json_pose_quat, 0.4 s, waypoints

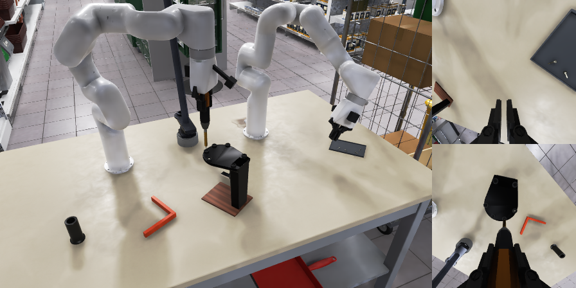R 385 -34 392, 0 -1 -100, 67 -74 0, 30. L 369 539 119, 0 -43 -90, 27 87 -41, 8. Camera 1282 -328 856, -78 29 -55, 36 93 -3
{"right": {"position": [0.385, -0.034, 0.392], "rotation": [0.003, 0.934, 0.358, -0.003], "gripper": 0.030}, "left": {"position": [0.369, 0.539, 0.119], "rotation": [0.029, 0.135, 0.966, -0.217], "gripper": 0.008}}

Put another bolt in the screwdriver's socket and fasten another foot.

{"right": {"position": [0.385, -0.034, 0.393], "gripper": 0.020}, "left": {"position": [0.370, 0.630, 0.095], "rotation": [0.031, 0.360, 0.928, -0.088], "gripper": 0.009}}
